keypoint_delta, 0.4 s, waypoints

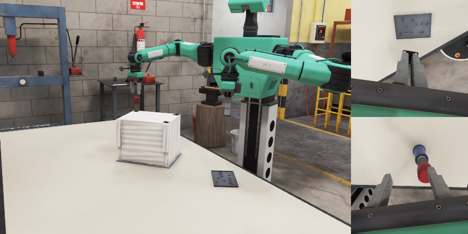R -239 322 1955, 0 100 -1, -65 1 76, 60. L 206 271 1209, -1 100 0, 26 0 97, 5. Base. Camera 559, 0 24 97, 100 -2 0

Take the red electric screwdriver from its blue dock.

R495512539488501493512500510 L500500500499501494501501504 B500500500
